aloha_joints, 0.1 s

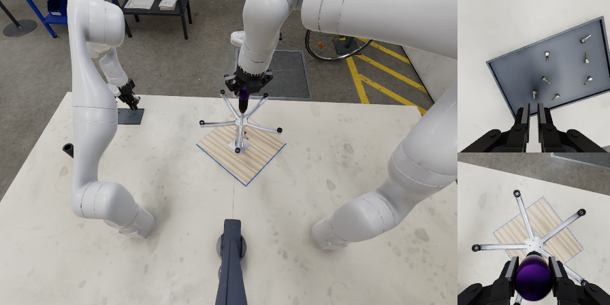R joints 25 11 -30 92 20 63 134, 407 -17 1106, 33 10 -94, 24 -97 -2, 37. L joints 1 52 34 83 -33 55 -120, 589 498 807, 0 0 -100, 31 95 0, 9. Camera -93 4 1570, 51 3 -86, 6 -100 0
[0.015, 0.915, 0.596, 1.446, -0.578, 0.960, -2.091, 0.11, 0.429, 0.192, -0.519, 1.613, 0.345, 1.094, 2.337, 0.43]

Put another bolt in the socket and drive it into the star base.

[0.015, 0.915, 0.596, 1.446, -0.578, 0.960, -2.091, 0.11, 0.429, 0.197, -0.518, 1.640, 0.352, 1.065, 2.327, 0.31]
